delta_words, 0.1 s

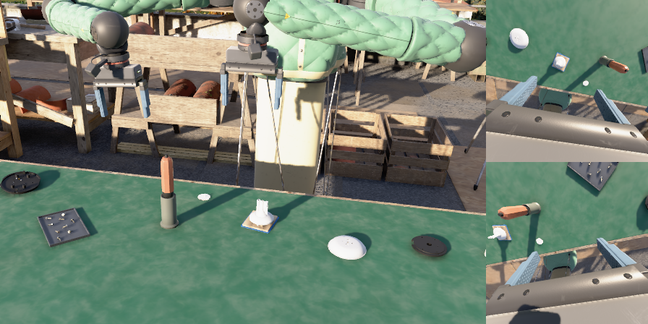R -295 404 1155, 9 100 1, -97 9 22, 110. L 27 329 1037, 1 100 0, -98 0 19, 110. Base. Camera 668, 1 42 91, 100 -3 0

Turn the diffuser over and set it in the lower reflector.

R right 14 up 4 near 15 ccw 1 tipleft 1 L right 0 B500500500
